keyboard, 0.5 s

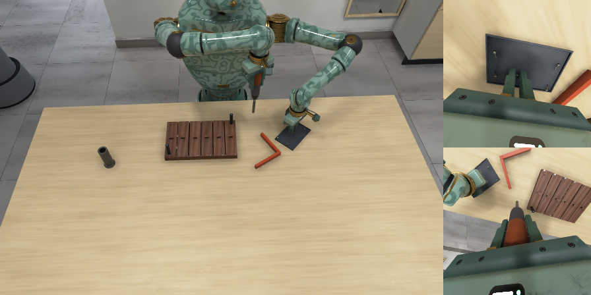R 120 893 925, 0 100 0, -85 0 -52, 34. L 303 1174 923, 0 100 1, -69 1 -72, 10. Base. Camera 1190, -1 82 58, 100 1 0

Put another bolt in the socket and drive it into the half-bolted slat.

R> x34 L> a11 f1 w9
